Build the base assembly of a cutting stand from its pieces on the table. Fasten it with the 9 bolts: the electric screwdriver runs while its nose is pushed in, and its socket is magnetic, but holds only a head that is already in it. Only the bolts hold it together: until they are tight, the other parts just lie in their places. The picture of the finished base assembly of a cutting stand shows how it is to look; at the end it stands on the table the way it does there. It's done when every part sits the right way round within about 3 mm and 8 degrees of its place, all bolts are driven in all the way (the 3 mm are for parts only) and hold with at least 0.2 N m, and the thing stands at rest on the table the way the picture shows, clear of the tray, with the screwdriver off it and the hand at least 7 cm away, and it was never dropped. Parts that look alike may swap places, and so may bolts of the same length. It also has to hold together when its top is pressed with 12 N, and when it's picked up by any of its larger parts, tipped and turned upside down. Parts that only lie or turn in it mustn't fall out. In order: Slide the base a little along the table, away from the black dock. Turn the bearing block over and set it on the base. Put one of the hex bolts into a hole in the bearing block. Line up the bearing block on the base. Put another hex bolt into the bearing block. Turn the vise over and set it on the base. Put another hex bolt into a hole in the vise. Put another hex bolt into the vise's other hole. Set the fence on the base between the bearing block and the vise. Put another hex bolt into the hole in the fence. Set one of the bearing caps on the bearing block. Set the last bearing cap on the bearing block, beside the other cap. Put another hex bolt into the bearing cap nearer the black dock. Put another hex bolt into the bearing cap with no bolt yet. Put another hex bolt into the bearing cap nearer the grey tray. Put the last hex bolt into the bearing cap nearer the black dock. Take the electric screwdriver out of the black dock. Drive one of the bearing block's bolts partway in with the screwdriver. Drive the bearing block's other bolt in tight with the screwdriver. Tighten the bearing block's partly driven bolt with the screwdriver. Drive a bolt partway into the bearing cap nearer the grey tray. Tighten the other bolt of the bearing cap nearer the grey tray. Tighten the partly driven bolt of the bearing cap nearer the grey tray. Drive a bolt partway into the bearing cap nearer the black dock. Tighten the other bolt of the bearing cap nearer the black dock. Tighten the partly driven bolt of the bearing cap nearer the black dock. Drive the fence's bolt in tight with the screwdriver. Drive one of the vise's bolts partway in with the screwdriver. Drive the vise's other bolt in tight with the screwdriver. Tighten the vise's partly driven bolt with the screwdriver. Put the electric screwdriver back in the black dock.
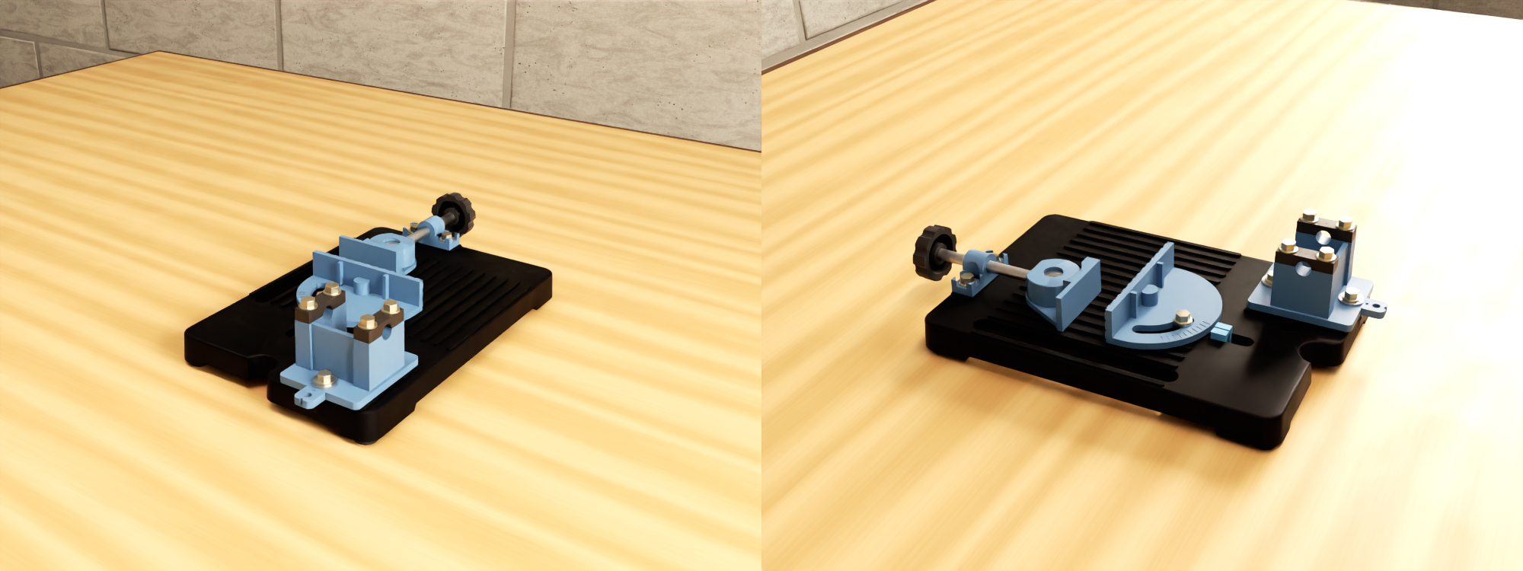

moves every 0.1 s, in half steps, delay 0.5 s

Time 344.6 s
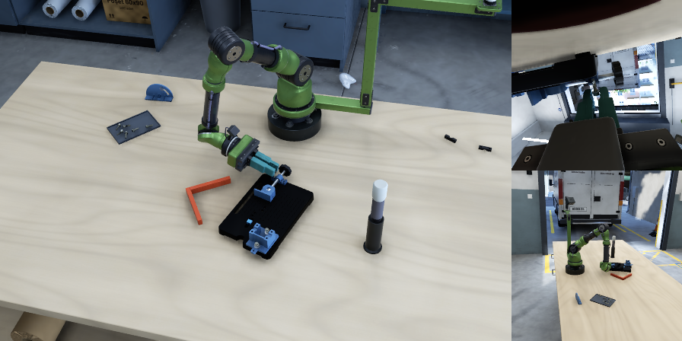C544 R499806565583521448553499585011e471719592

R500500500499500496500
R499500498497502499500
R499500498500502504500
R500500500500502506500
R501500502500502506500
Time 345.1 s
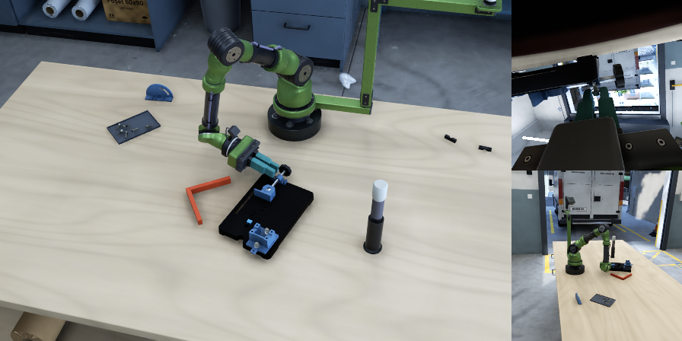C544 R499807565583521448553500585011e470719591

R501500502502500499500
R501500502502498495500
R500502500
R500502500502498499500
R500502500
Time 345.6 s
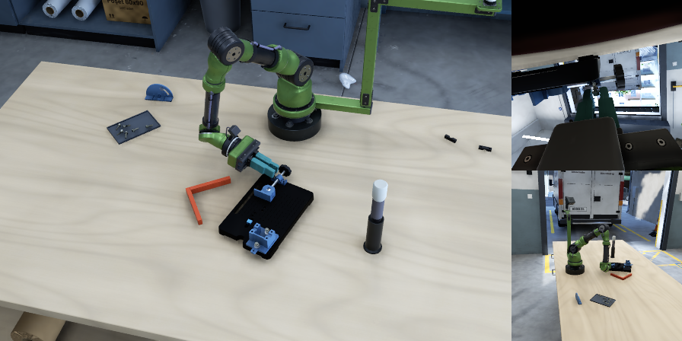C544 R499807565582522447554502584011e471718592

R500502500
R500502500499500498500
R500502500496500495500
R500504500
R500506500499500498500
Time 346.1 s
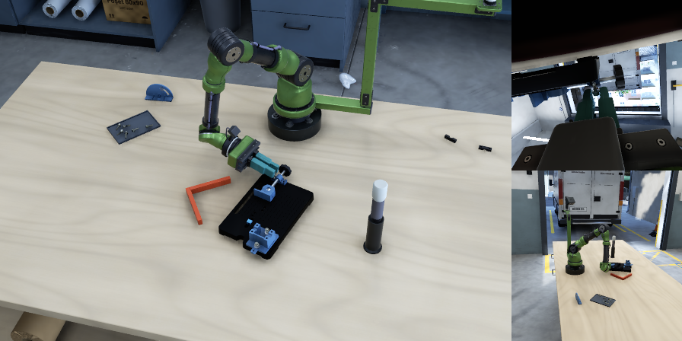C544 R499807565583522448553499585011e470719591

hold
R500502500
hold
hold
hold
